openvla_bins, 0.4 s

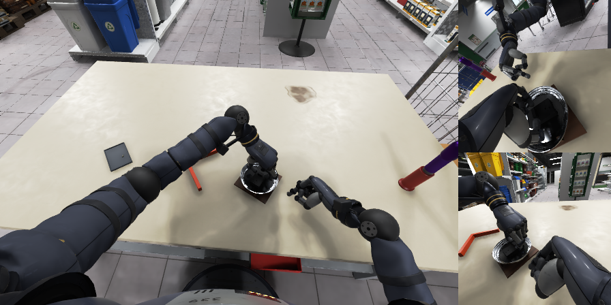R 190 127 592, -67 32 67, 13 -84 53, 0, tips 21 44 80, 17 47 124, 6 43 74, -10 40 66, -22 39 59. L 107 77 656, 4 63 77, -82 -41 39, 15, tips 17 -25 107, 17 -68 108, 7 -44 74, -10 -40 65, -21 -39 59. Base. Camera 1359, 0 -60 -80

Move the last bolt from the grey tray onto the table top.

128 128 128 128 128 128 0 128 128 128 128 128 128 128 128 128 128 128 128 128 128 128 127 108 120 130 115 114 42 128 128 128 128 128 128 128 128 128 128 128 128 128 128 128 128 128 128
